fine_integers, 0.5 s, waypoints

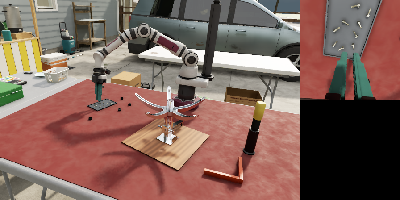R 254 -460 57, 19 2 -98, 19 98 6, 10. Camera 1217 218 557, -86 -32 -40, -36 93 3
25351,-45972,5654,2955,29344,592,1009

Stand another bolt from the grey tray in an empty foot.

26843,-44986,3810,411,29852,57,1009
